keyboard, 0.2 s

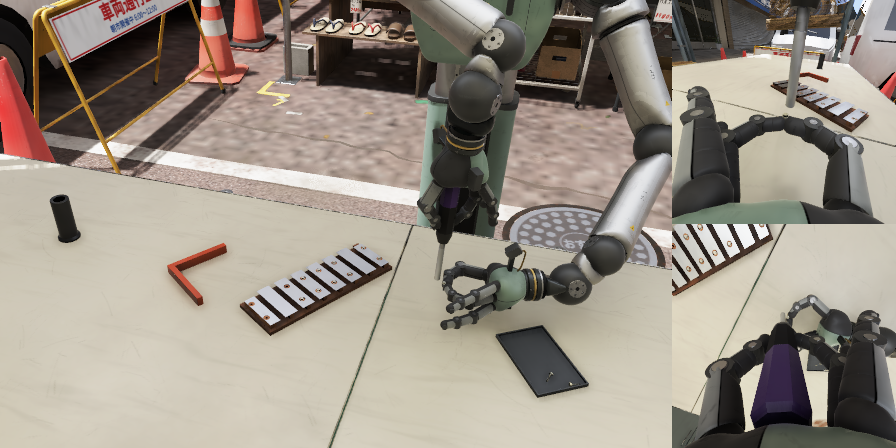R 195 588 899, -5 99 10, 94 1 35, 21, tips 0 -22 144, 23 87 142, 0 17 145, -23 78 145. L 201 731 893, -100 1 -2, -2 0 100, 0, tips 0 9 129, 23 -87 141, 0 -6 130, -23 -77 145. Base. Camera 808, 0 56 83, 100 -1 0

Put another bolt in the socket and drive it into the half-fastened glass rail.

R> a21 f1 w14 k1 q2 x15 L> d20 r2 s10 i1 l6
